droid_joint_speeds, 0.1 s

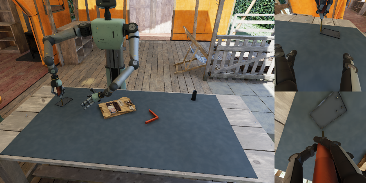R joints 71 60 -93 89 -66 -10 -12, 521 -400 146, 7 1 -100, -62 79 -4, 25, tips 0 -14 143, 23 -8 143, 0 28 148, -23 -1 146. L joints 41 10 -72 53 -37 22 110, 516 -157 88, 0 -91 -42, -100 0 0, 126, tips 0 76 145, 23 -102 130, 0 -74 147, -23 -102 129. Torso joints 868. Base. Camera 1806 425 987, -85 -7 -52, -8 100 0

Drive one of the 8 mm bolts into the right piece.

[-0.05, 0.04, 0.16, 0.04, -0.13, -0.05, 0.92, 0.92, 0.000, 0.000, 0.000, 0.000, 0.000, 0.000, 0.000, 0.000, 0.000, 0.000, 0.000, 0.000, 0.00, 0.00, 0.00, 0.00, 0.00, 0.00, 0.00, 0.00, 0.000, 0.000, 0.000, 0.000, 0.000, 0.000, 0.000, 0.000, 0.000, 0.000, 0.000, 0.000, 0.000, 0.000, 0.000, 0.00]
